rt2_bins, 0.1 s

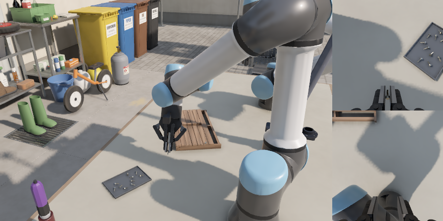R 220 -331 1023, -1 0 -100, 45 -89 -1, 30. L 395 257 856, -8 47 -88, 99 17 1, 6. Camera 72 1046 1454, 34 -82 -47, -93 -38 -2

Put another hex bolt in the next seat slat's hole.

0 128 128 128 128 128 128 165 122 118 129 115 124 131 240
